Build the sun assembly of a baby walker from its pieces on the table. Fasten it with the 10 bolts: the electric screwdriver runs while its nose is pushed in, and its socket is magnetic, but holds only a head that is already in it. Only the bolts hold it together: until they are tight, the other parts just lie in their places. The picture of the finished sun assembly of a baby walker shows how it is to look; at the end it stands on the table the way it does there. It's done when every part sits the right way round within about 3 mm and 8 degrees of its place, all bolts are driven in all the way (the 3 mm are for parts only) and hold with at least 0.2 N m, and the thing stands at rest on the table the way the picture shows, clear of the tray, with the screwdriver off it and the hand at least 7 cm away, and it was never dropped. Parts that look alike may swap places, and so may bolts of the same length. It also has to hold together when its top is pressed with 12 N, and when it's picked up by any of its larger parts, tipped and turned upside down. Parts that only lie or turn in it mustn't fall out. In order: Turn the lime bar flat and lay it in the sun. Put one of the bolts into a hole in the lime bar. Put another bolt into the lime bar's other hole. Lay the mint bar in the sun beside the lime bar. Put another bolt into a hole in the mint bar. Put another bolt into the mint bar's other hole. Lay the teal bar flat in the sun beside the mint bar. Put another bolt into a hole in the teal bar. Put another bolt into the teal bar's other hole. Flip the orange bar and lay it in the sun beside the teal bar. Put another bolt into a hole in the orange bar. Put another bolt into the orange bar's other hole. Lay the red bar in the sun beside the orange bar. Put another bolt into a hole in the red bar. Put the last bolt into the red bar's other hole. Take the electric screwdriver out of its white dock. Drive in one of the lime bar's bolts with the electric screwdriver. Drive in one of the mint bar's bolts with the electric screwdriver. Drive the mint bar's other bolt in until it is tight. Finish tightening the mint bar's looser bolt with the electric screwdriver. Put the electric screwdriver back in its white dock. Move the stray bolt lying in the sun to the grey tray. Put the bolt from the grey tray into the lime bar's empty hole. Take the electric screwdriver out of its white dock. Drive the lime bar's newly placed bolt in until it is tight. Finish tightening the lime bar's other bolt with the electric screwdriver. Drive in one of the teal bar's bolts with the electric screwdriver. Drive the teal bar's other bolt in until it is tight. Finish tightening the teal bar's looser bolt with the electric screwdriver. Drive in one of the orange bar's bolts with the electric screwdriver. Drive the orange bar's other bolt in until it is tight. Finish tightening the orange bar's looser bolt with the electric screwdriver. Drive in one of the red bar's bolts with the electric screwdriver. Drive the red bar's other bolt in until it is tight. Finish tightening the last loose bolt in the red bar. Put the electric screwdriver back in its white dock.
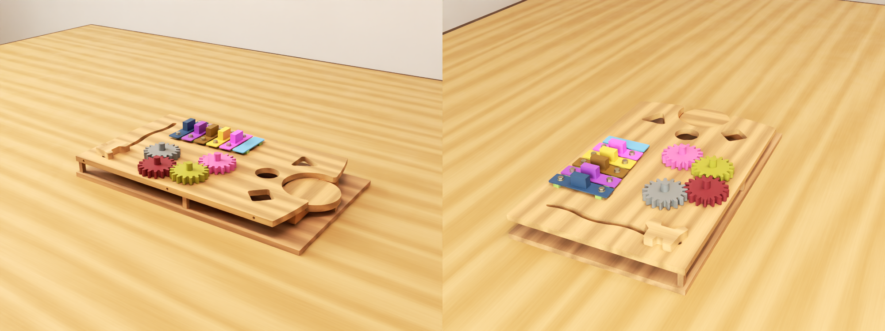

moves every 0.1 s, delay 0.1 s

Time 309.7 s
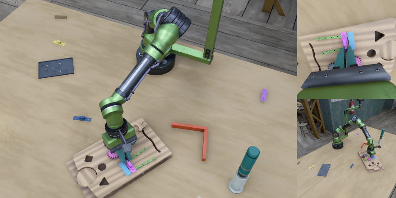C550 R479736383513597481417500444010e518644444

hold
hold
hold
hold
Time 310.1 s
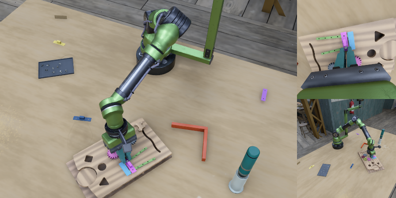C550 R479736383513597481417500444010e518644444

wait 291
R500499500
R500493500
R497487503500500501505
R489486511502500504500
